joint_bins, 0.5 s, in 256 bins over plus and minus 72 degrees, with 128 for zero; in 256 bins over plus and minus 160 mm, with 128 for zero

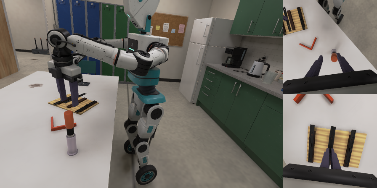R joints 86 16 -110 69 -84 69 8, 534 -89 79, -2 2 -100, 70 -71 -3, 7. L joints 84 49 -68 66 86 -104 57, 547 377 269, -3 -11 -99, -65 75 -6, 61. Torso joints 404. Base. Camera 504 1009 578, -39 -83 -40, -92 38 11

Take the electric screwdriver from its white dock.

123 126 126 124 124 123 127 0 125 130 126 130 120 132 131 129 128 128 128 128
